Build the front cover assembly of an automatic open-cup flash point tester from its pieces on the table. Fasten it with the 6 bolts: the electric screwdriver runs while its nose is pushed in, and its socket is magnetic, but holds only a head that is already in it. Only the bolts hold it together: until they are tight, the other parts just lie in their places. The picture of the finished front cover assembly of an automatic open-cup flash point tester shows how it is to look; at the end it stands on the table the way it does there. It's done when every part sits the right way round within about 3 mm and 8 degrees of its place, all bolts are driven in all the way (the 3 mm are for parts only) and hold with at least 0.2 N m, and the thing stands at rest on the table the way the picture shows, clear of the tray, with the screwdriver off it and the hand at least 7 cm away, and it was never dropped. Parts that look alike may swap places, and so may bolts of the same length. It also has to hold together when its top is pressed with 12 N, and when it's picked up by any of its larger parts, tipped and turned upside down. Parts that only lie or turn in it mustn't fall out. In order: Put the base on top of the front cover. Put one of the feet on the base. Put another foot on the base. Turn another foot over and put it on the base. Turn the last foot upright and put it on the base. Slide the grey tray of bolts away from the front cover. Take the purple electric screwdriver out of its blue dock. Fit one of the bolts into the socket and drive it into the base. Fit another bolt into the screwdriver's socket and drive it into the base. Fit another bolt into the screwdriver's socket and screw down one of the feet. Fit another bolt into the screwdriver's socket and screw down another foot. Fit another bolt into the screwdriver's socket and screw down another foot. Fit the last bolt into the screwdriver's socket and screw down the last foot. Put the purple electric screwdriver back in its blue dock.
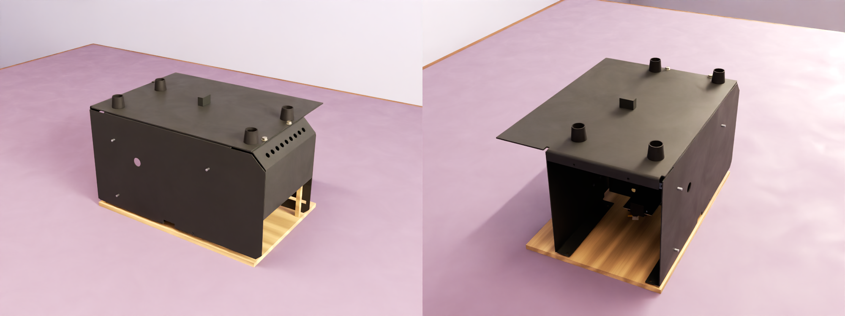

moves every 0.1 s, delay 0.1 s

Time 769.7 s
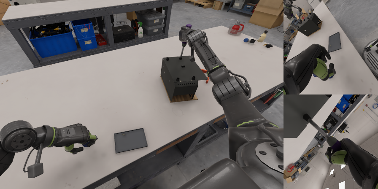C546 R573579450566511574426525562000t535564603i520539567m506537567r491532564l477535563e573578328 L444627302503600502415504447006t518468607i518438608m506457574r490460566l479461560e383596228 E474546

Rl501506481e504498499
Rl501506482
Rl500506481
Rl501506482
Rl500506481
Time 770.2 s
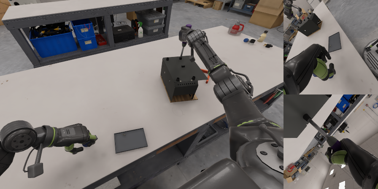C546 R573579450566511574426525562000t535564603i520539566m506537567r491532564l477535563e574577328 L444627302503600502415504447006t518468607i518438608m506457574r490460566l479461560e383596228 E474546

Rl501506482
Rl500506481
Rl501506482
Rl500506481
Rl501506482
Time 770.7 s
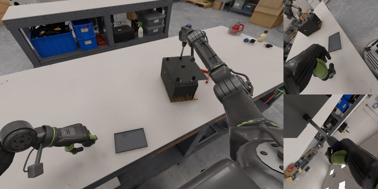C546 R573579450566511574426525562000t535564603i520539566m506537567r491532564l477535563e574577328 L444627302503600502415504447006t518468607i518438608m506457574r490460566l479461560e383596228 E474546

Rl500506481
Ri501507491l501506482
Rl500506481
Rl501506482
Rl500506481
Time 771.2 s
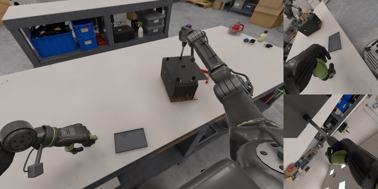C546 R573579450566511574426525562000t535564603i521539566m506537567r491532564l477535563e574577328 L444627302503600502415504447006t518468607i518438608m506457574r490460566l479461560e383596228 E474546

Rl501506482
Rl500506481
Rl501506482
Rr498510488l500506481
Rl501506482
